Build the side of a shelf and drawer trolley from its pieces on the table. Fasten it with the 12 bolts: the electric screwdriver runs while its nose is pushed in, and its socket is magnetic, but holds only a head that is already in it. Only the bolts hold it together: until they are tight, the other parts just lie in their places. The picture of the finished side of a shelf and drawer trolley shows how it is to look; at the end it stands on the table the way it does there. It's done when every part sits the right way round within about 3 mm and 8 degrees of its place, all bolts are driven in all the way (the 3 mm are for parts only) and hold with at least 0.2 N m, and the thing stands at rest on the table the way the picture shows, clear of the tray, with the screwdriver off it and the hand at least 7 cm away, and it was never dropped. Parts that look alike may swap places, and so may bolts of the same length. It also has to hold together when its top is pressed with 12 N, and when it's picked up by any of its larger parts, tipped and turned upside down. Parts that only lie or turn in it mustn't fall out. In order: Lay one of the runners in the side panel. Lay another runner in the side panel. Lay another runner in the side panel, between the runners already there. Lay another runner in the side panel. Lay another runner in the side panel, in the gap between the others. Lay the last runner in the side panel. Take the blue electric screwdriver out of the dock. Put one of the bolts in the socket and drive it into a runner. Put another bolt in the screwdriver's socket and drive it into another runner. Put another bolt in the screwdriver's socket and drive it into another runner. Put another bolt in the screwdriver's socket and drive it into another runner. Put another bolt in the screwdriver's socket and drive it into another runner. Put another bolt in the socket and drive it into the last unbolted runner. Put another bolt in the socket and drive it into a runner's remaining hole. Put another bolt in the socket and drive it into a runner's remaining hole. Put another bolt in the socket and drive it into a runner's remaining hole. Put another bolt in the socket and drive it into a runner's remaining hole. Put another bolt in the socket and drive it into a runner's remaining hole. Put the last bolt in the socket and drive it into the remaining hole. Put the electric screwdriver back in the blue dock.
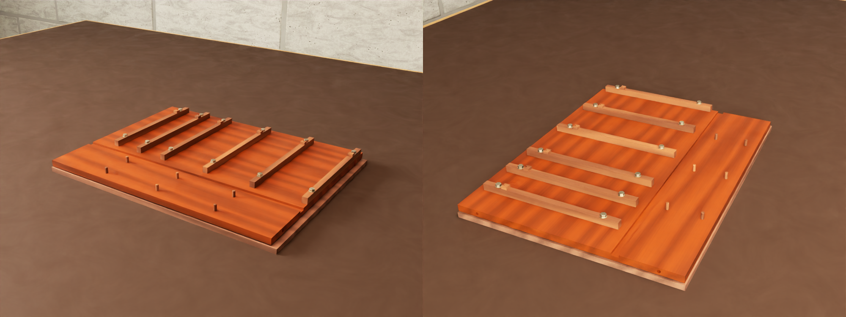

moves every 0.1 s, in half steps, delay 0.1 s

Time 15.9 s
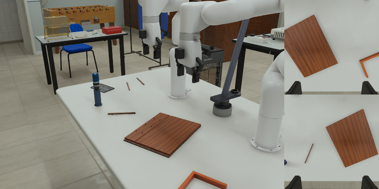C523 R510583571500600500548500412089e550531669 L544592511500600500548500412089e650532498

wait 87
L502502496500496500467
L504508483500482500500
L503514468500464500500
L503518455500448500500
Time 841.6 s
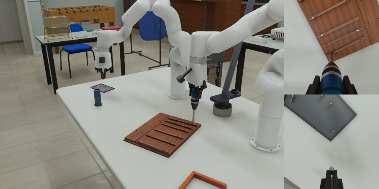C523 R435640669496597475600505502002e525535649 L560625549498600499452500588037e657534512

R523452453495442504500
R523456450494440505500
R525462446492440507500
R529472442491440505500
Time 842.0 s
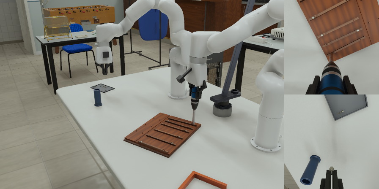C523 R440630658504596472589510545002e534532652 L560625549498600499452500588037e657534512

R531480441490442506500
R532488437488440508500
R531496435488442508500
R531500433488444508500
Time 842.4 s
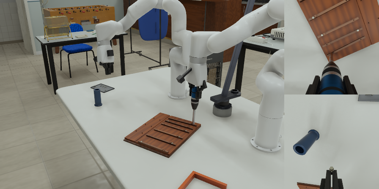C523 R446626645512594468561519577002e539531653 L560625549498600499452500588037e657534512

R531500433487444509500
R529500437487446509500
R531500435485446510500
R534502433482444510500
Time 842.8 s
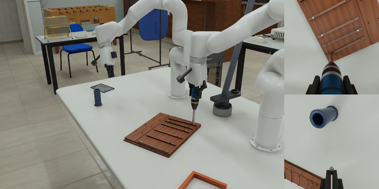C523 R453626631519592466523530593002e541530653 L560625549498600499452500588037e657534512

R531500438482446510500
R531504435481444512500
R533506431479444513500
R531512435478448511500
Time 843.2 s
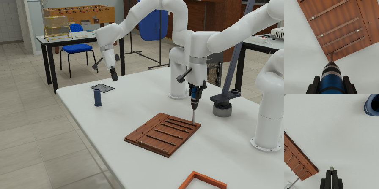C523 R460627617526589463481542589002e542530652 L560625549498600499452500588037e657534512

R531514433478448511500
R531518435479448513500
R529516437476448516500
R531518441475450514500
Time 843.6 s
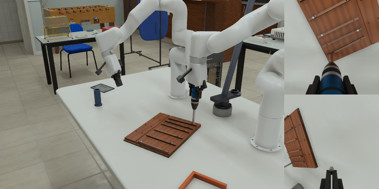C523 R466630603533586461446551567002e540530649 L560625549498600499452500588037e657534512

R531520441474450513500
R531524438472450514500
R527524436472452517500
R528522435472452517500
